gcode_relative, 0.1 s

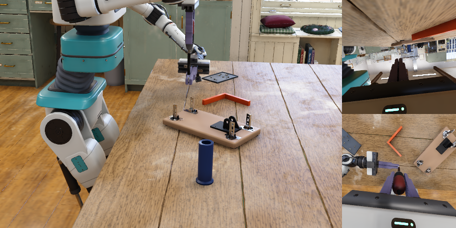R 391 59 252, 1 0 -100, -8 -100 0, 33. L 391 71 88, -8 -99 -14, 100 -8 0, 2. Base. Camera 485 -1640 619, -9 93 -36, 100 10 1

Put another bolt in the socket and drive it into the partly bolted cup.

T1 G91 G1 X-0.3 Y-0.3 Z-0.3 A0.0 B0.0 C0.0 S0.0
T2 G91 G1 X0.0 Y0.0 Z0.0 A0.0 B0.0 C0.0 S0.0
